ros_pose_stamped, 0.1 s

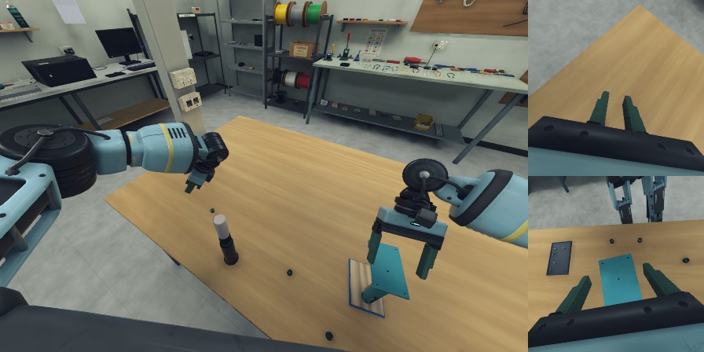R 357 -274 180, -60 12 -79, 21 98 -1, 92. L 578 322 135, -4 58 -82, 100 8 0, 26. Base. Camera 173 9 604, 72 8 -69, 11 -99 0
right_pose: {position: {x: 0.3565, y: -0.2745, z: 0.1801}, orientation: {x: -0.103, y: -0.940, z: -0.030, w: 0.324}}
right_gripper: {position: 0.0918}
left_pose: {position: {x: 0.5779, y: 0.3225, z: 0.1353}, orientation: {x: -0.648, y: -0.698, z: -0.206, w: 0.223}}
left_gripper: {position: 0.0258}
base: {forward: 0.0000, left: 0.0000, turn_left: 0.000}

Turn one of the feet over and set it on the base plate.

right_pose: {position: {x: 0.3563, y: -0.2745, z: 0.1798}, orientation: {x: -0.104, y: -0.940, z: -0.030, w: 0.324}}
left_pose: {position: {x: 0.5742, y: 0.2909, z: 0.0933}, orientation: {x: -0.649, y: -0.698, z: -0.206, w: 0.221}}
base: {forward: -0.0001, left: 0.0000, turn_left: 0.000}
